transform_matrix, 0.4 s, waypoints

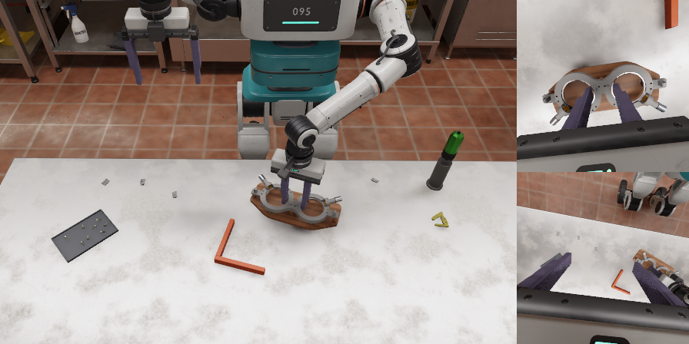R 382 -334 366, 0 0 -100, 0 100 0, 128. L 507 -21 42, 1 0 -100, -36 -93 -1, 44. Base. Camera 1245 -138 984, -67 2 -74, 2 100 0
right matrix: -1.000 -0.004 0.000 0.382 -0.004 1.000 0.002 -0.334 0.000 0.002 -1.000 0.366; gripper: 0.128
left matrix: 0.931 -0.364 0.005 0.507 -0.364 -0.931 0.004 -0.021 0.004 -0.006 -1.000 0.042; gripper: 0.044
base: 0.000 0.000 0.000

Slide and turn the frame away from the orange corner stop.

right matrix: -1.000 -0.004 0.000 0.382 -0.004 1.000 0.002 -0.334 0.000 0.002 -1.000 0.367
left matrix: 0.946 -0.324 0.005 0.505 -0.324 -0.946 0.003 -0.021 0.004 -0.005 -1.000 0.043; gripper: 0.025
